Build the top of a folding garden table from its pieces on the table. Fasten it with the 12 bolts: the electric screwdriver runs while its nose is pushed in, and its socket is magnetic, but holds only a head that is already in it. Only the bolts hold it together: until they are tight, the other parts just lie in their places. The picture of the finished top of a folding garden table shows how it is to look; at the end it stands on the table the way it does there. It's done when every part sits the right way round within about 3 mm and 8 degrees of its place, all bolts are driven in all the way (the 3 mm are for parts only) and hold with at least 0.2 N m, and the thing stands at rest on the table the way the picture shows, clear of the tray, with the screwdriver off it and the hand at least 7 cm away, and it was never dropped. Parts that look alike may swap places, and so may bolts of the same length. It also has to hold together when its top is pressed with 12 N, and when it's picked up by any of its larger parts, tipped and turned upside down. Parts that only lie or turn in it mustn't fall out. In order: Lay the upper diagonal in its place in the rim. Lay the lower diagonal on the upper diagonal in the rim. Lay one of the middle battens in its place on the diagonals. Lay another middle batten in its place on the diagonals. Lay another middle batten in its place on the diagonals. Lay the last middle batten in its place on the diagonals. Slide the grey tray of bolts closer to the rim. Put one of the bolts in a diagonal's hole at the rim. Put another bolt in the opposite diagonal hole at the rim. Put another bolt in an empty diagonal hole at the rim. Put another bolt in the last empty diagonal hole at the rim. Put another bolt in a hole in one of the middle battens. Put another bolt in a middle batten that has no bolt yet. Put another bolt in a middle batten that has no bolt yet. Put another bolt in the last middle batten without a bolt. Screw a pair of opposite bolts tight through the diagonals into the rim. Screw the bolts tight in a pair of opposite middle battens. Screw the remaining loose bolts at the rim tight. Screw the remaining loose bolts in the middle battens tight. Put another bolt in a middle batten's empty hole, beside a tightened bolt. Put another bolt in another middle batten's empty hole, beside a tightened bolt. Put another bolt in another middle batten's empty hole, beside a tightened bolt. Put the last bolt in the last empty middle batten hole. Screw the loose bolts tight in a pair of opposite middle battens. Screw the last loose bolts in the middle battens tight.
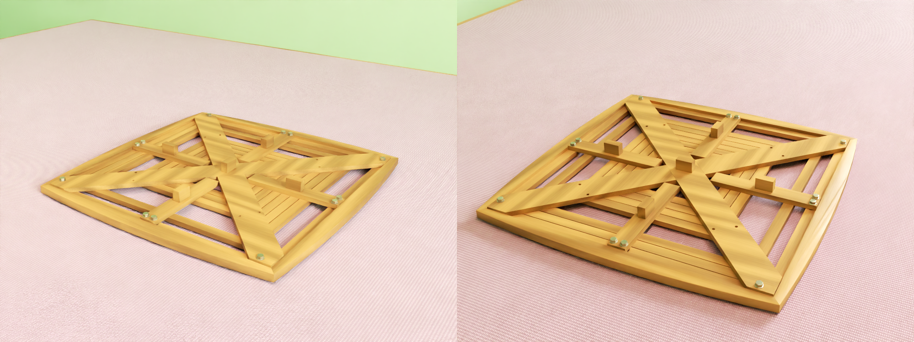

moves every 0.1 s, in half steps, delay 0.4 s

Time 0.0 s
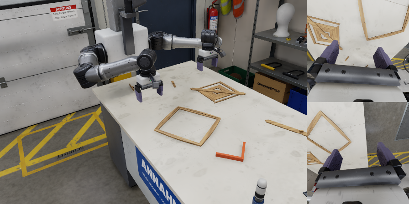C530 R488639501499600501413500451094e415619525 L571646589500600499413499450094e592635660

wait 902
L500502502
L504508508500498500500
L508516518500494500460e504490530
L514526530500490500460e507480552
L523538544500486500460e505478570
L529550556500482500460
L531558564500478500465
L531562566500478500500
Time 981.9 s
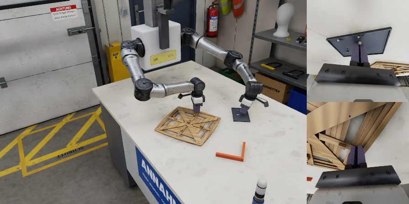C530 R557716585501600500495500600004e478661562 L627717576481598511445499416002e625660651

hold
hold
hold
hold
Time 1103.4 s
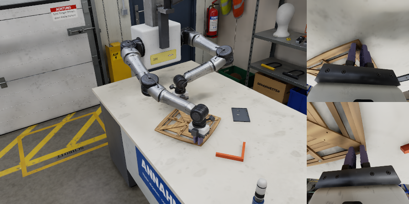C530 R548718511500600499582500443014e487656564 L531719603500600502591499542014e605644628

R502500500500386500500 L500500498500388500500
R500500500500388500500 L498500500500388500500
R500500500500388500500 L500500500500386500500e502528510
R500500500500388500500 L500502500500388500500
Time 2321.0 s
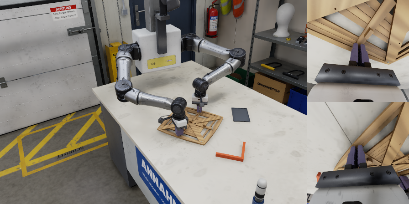C530 R526718532501600501495500600005e451664566 L562718587499600499409499542005e626650632

R500500498500616500500 L502500500500606498500e496486496
R500500498500614500500e504514508 L500500500500606500500
R500500498500614500500 L500500500500606500500
R500502500500616502500 L500500500500608500500e498488496
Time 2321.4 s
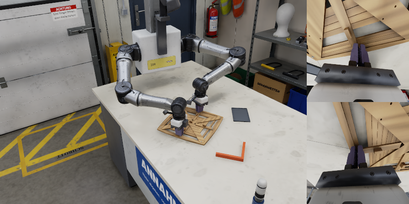C530 R526718531501600500573499568005e451668566 L561718587499600501468499595005e626647632

R498500500500614502500 L500500500500606500500
R500500500500614500500 L500500500500606500500
R500500500500616500500 L500500500500608500500e498486496
R500500500500608500500 L500500502500606500500
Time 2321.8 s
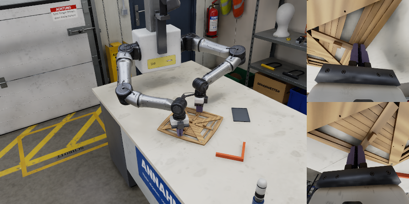C530 R525718530501600499600499498005e451670568 L560719587500600501538499593005e625646631

R500500500500570500500 L500500502500606500500
R500500500500526502514 L500500500500602500500e498488498
R500498500500504502512 L500500500500566500500
R500498500500500500500 L500498500500524500515
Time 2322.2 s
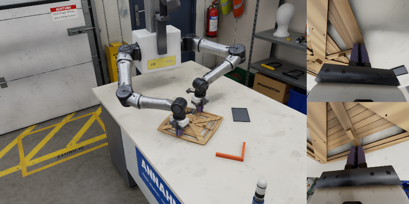C530 R524718530500600500562500422005e452674569 L560719588501600501593499536005e625643630

R498498500 L500498500500504500512
R498500500500494500500
R500500500500456500500
R502500500500412500500 L502498500500494500500
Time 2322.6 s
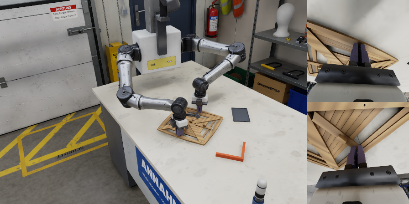C530 R524718530499600500535500406010e453676569 L561719589501600500595499468005e624641630

R502500500500390500500 L500498500500456500500
R500500500500386500500 L498500500500412500500
R500500500500386500500 L500502500500392500500
R500500500500386500500 L500500500500386500500e502508502
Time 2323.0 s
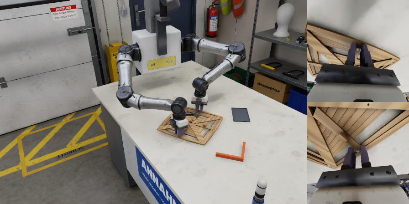C530 R524718530499600500548500412017e452675569 L561718589501600500594499467017e624641630

R500498500500386500500e498480498 L500500500500386500500
R500500500500386500500 L500500500500386500500
R500500498500386498500 L500500500500386500500
R498502500500386500500 L500504502502386500500
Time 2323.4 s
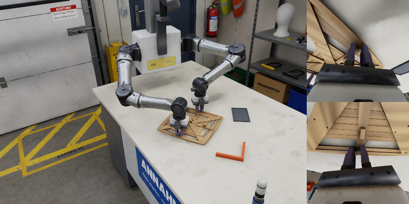C530 R525718530500600499598500478017e452671568 L560718588501600501598499522017e625643630

R500498502500386500500 L498500500500386500500
R500500500500386500500 L500500500500386500500
R500500500500386500500 L502500500500386500500e502510504
R502498500500386500500 L500500500500384500500
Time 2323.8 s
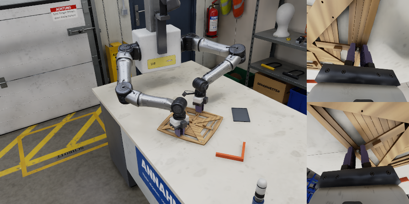C530 R526718530501600499579500561017e451668567 L560718587500600501546499589017e625644631

R502500500500386500500 L498500500500386500500
R500502500500386500500 L500500500500386500500e502512504
R498500500500386500500 L500500500500386500500
R500498500500386500500 L500500500500386500500
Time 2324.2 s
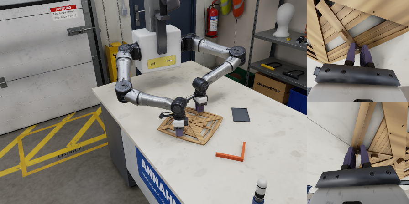C530 R526718531501600500504500600017e451664566 L561718587499600501461499592017e626647632

R500498500500386500500 L500500500500386500500e502512504
R500500500500386500500 L500500500500386500500
R500500500500386500500 L500500500500386500500
R500500500500386502500 L500500500500386500500e502512504
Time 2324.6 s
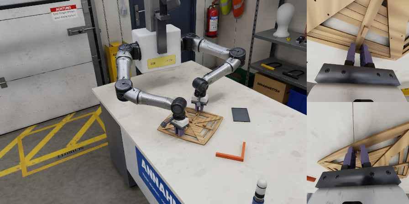C530 R525718532501600501426500568017e451662565 L562718587499600500405499530017e626650632

R500500500500386502500 L500500500500386500500
R500500500500392500500 L500500500500386500500
R500500500500430500500 L500500500500386500500e500514506
R500500500500474500500 L500500500500392500500
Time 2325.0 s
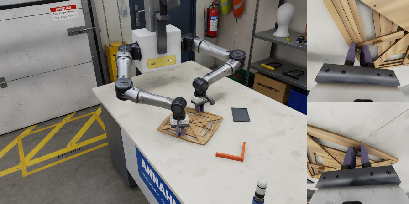C530 R524718532500600501401501487017e451660565 L562718587500600499416499446017e626654634

L500500500500430500500
L500502500500474500500
hold
hold
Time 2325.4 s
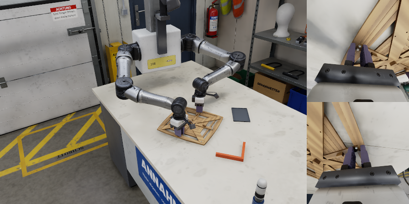C530 R524718531499600501435500424017e451658565 L562718588501600499488499401017e626657635

hold
hold
hold
hold
hold
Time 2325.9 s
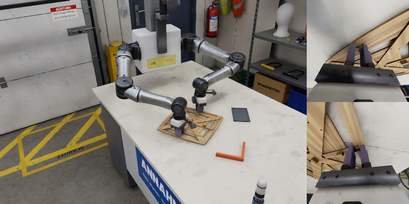C530 R524718531499600501436500423017e452658565 L562718588501600499519499402017e626659635

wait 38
L500500500500500500503
R500500500500496500500
R500500500500492500489 L500498500
R500500500500494500500 L500496500500506500500
L500496500500514500503
L500500500500538500496
R500500500500502500500 L498500500500564500500e500488494
R500502500500540500500 L496500500500580500500
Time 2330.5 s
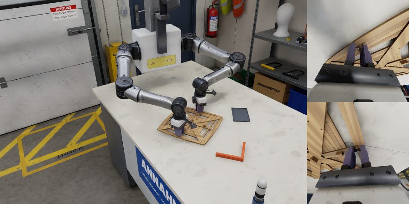C530 R524718531499600501439500421016e452658565 L562718588501600499518499402020e626658635

R500502500500586500500 L494500500500586500500
R500502500500610500500 L494500500500586500500e496486492
R500502500500614500500 L496500498500586500500
R500502500500614500500 L498500498500586500500
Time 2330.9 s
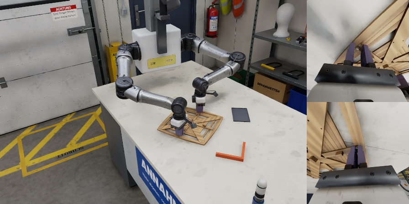C530 R524718531499600501439500421005e451658565 L562718588501600499490499401018e626657634

R500502500500616500500 L496500498500586500500e496486494
R500502500500616500500e498514504 L494500498500586500500
R500502500500614500500 L496500498500586500500
R500502500500614500500 L496502500500586500500
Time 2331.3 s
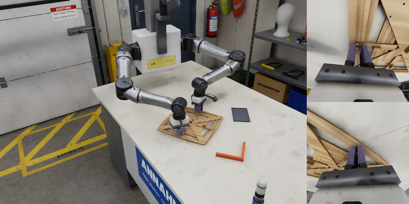C530 R524718532500600501401500483005e451660565 L561718588500600499431499427016e626654633

R500500500498616500500 L496500500500586500500e496486494
R500500500498616500500 L496500498500586500500
R500500500500616500500 L496500498500586500500
R500500500500616500500 L496500498500586500500
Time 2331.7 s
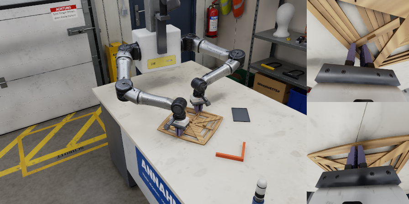C530 R525718532501600502424499565005e451663566 L560718587499600499401499485016e625652632

R500500500500614500500 L496500500500584500500e496486492
R500500500500614500500 L496502500500582500500
R500500500500616500500 L498500498500580500500
R500500500498616500500 L498502498500560500500
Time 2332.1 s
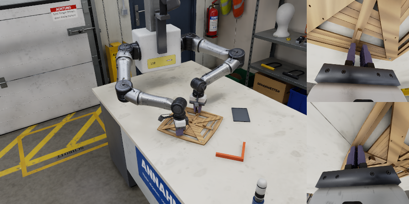C530 R526718531501600500513499599005e451665566 L558718586499600500417499555016e624650630

R500500498498616500500 L498506500500532500500
R500500500500616500500 L498506500500512500500
R500500500500614500500
R500500500500614500500
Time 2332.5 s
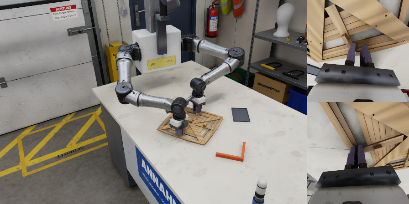C530 R526718531501600500585500553005e451668567 L557718586499600501463499593016e623648629

R500500500500616500500
R500500500500616500500
R500500500500612500500
R500500500500576500500
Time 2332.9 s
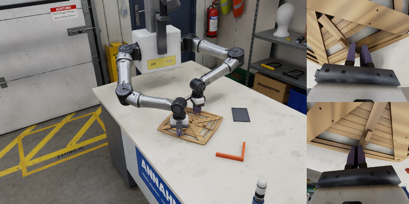C530 R525718530500600499598500479005e452671568 L557719586499600501472499596016e623648629

R500500500500530500512
hold
hold
R500498500
